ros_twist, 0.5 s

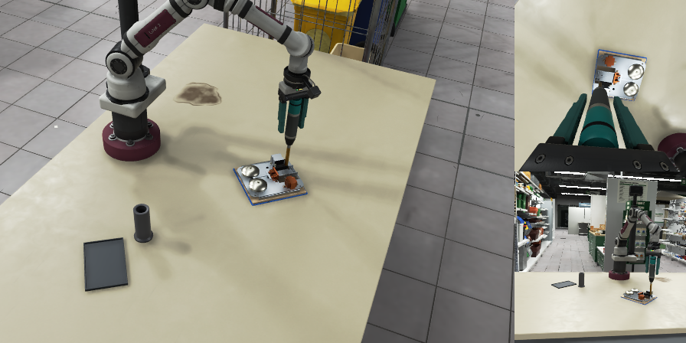R 467 80 929, 2 0 -100, -69 -72 -1, 51. Camera 786 -1160 1820, -24 73 -64, 93 36 7

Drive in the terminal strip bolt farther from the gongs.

twist: {linear: {x: -0.002, y: 0.005, z: 0.000}, angular: {x: 0.01, y: -0.02, z: -1.05}}
gripper: {position: 0.051}
